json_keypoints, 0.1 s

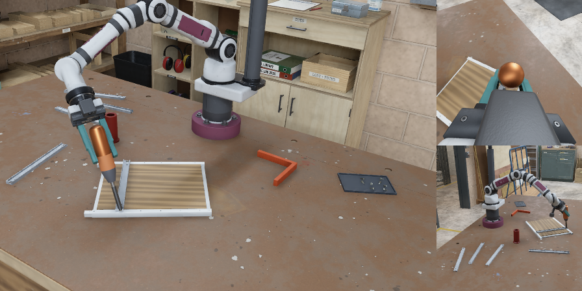R 563 28 149, 28 70 -65, 87 -47 -14, 37. Camera 1260 738 690, -77 -44 -46, -52 85 6
{"arm": {"points": [529.4, -56.9, 227.7, 538.1, 41.1, 153.3, 587.6, 14.3, 145.5]}}

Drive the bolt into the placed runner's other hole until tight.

{"arm": {"points": [528.3, -67.2, 228.2, 552.9, 24.2, 153.7, 570.3, 14.8, 150.7]}}
